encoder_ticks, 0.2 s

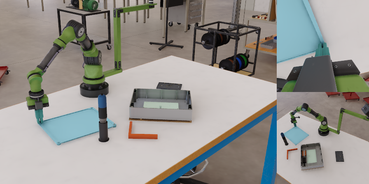R joints 54 42 -26 95 9 57 -85, 135 -440 25, 0 0 -100, -34 -94 0, 5. Camera 1523 -1155 803, -65 65 -39, 71 71 0
2662,2528,1750,3125,2146,2695,1076,5

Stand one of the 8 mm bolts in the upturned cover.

2662,2528,1750,3125,2146,2695,1077,20
